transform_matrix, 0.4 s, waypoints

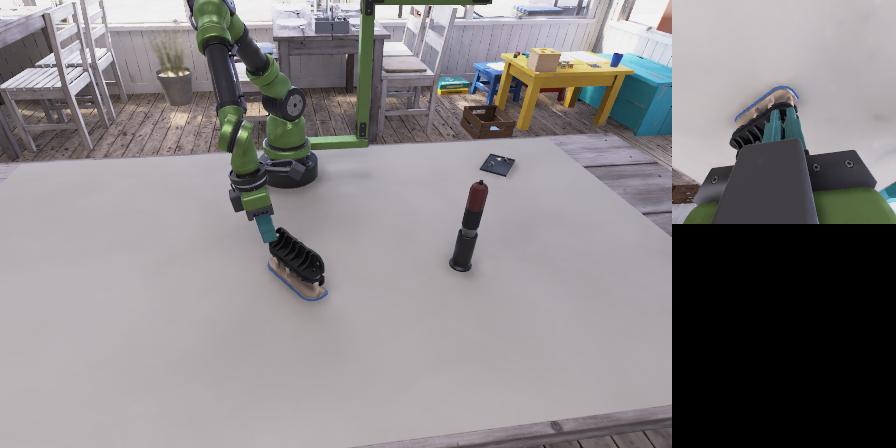R 389 -53 85, -1 17 -99, -99 -13 -1, 9. Camera 1067 -12 604, -80 11 -60, 13 99 1
matrix: 0.129 -0.992 -0.013 0.389 -0.977 -0.129 0.169 -0.053 -0.169 -0.009 -0.986 0.085; gripper: 0.009

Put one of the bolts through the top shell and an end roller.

matrix: 0.129 -0.992 -0.013 0.389 -0.977 -0.130 0.169 -0.053 -0.169 -0.010 -0.985 0.085; gripper: 0.024
